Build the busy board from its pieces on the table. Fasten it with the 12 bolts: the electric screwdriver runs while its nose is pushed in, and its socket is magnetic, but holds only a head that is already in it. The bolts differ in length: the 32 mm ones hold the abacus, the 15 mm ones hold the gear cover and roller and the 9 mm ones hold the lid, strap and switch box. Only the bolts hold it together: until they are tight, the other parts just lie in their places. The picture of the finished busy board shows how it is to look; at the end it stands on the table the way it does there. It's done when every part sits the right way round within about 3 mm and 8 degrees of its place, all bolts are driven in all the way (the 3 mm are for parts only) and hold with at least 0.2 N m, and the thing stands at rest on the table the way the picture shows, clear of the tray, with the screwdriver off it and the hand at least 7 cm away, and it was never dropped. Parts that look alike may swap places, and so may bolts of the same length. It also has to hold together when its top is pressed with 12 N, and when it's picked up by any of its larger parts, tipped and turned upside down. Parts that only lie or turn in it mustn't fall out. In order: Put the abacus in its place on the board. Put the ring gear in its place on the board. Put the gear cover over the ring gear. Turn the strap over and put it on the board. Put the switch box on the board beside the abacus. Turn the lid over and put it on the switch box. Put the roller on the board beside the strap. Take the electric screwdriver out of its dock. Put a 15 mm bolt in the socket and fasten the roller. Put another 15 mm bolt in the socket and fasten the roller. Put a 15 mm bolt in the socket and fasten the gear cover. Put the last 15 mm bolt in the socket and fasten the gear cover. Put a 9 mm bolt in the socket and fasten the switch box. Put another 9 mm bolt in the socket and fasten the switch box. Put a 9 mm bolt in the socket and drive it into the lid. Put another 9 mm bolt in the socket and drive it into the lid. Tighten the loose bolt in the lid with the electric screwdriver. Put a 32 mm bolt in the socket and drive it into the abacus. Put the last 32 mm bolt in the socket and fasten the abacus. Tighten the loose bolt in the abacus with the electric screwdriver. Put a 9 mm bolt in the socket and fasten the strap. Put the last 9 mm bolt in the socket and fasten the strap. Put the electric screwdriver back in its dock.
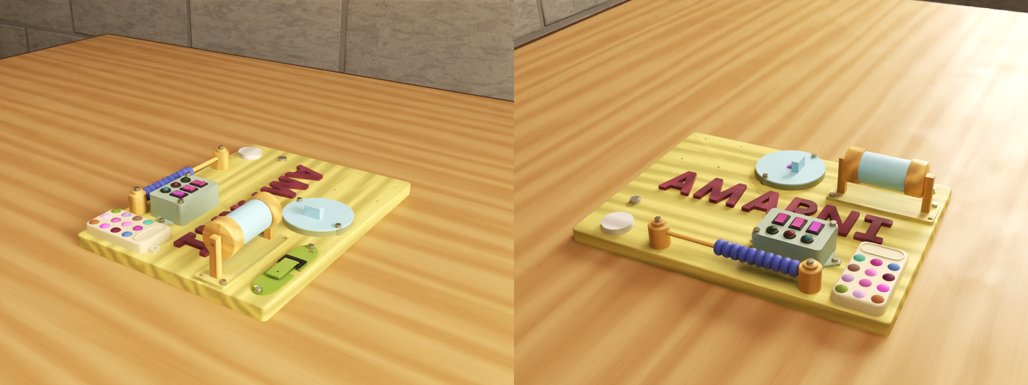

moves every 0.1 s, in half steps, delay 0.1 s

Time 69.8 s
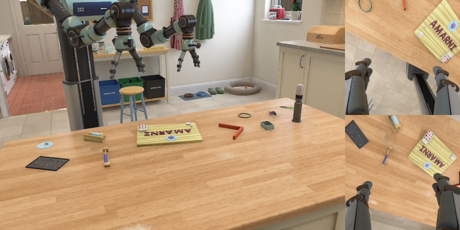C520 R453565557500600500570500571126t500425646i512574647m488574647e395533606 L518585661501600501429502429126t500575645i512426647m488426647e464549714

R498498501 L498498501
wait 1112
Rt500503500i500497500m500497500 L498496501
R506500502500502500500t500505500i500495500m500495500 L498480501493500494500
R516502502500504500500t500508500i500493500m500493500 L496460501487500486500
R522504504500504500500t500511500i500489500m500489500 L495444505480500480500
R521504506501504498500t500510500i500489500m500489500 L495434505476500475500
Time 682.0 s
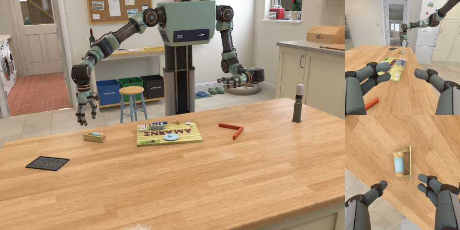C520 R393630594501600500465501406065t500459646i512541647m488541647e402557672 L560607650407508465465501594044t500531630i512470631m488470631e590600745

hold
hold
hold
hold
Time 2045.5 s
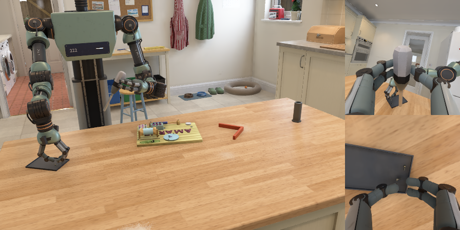C520 R376650528511599505599489499014t500484629i512515631m488515631e343583600 L437583581430465438440482578027t500522644i512477646m488477646e454606693

R499496504497466497500
R499496502497466497500
R501496502495466497500
R501496502495464497500
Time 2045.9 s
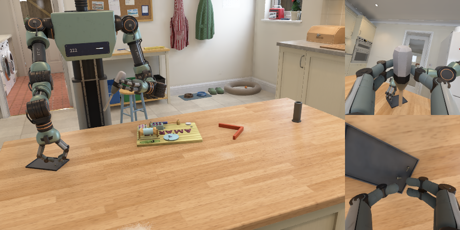C520 R376650528512599505596487526014t500484629i512515631m488515631e343583600 L437583581430465438440482578027t500522644i512477646m488478646e454606693

R499498504497464497500
R499496502497464497500
R499496502495464497500
R499496504495466497500
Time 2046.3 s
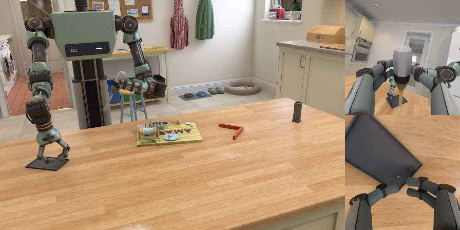C520 R377649528513599506585486551014t500484629i512515631m488515631e343583600 L437583581430465438440482578027t500522644i512477646m488477646e454606693

R499498504497466497500
R499498502497464497500
R499496502495466497500
R499496502497476497500
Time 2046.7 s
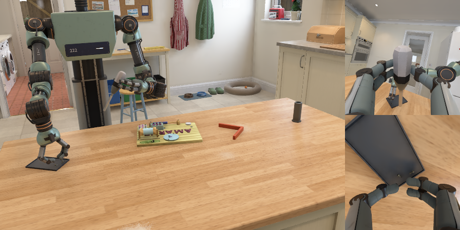C520 R376649529514599506567486573014t500484629i512515631m488515631e343583600 L437583581430465438440482578027t500522644i512477646m488478646e454606693

hold
hold
hold
hold
hold
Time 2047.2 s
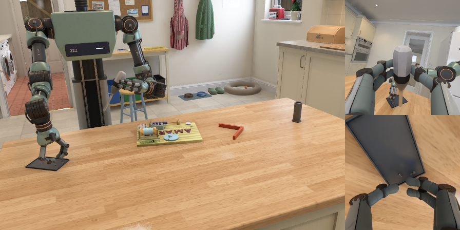C520 R376649529514599506559486579014t500484629i512515631m488515631e343583600 L437583581430465438440482578027t500522644i512477646m488478646e454606693

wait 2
R499498504498490499500
R499496504496476499500
R501496502495468497500
R501496502495464497500
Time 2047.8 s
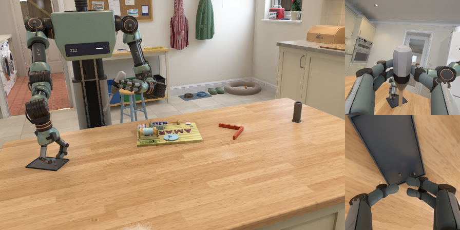C520 R376649529514599506549488586014t500484629i512515631m488515631e343583600 L437583581430465438440482578027t500522644i512477646m488478646e454606693

R499498504495464497500
R499496502495464497500
R499496502495466497500
R499496502495468497500
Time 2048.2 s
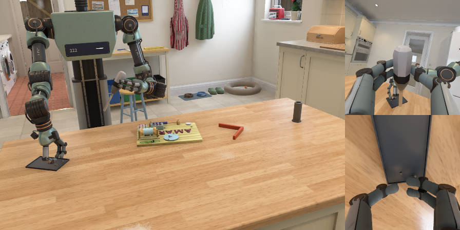C520 R377649529515599506524490597014t500484629i512515631m488515631e343583600 L437583581430465438440482578027t500522644i512477646m488478646e454606693

R499498504497478497500
hold
R498498501500498500500
hold
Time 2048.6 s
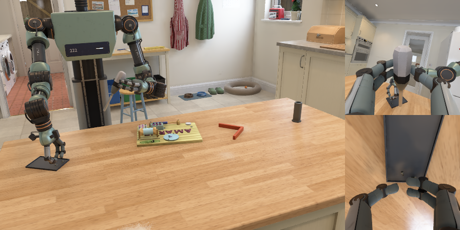C520 R376649529516598507511492599014t500484629i512515631m488515631e342583600 L437583581430465438440482578027t500522644i512477646m488478646e454606693

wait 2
R499496504
Li500526489
hold
R499498502
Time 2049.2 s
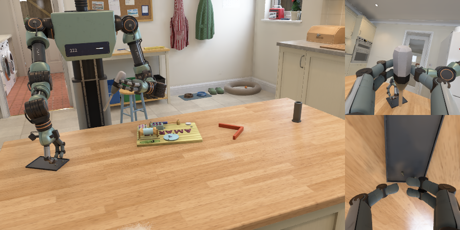C520 R376649529516599507511491599014t500484629i512515631m488515631e342583600 L437583581430465438440482578027t500522644i512477646m488478646e454606693

hold
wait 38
R497498503500506500500
R497502503500516500500
R497504503500524500500i500499500m500499500
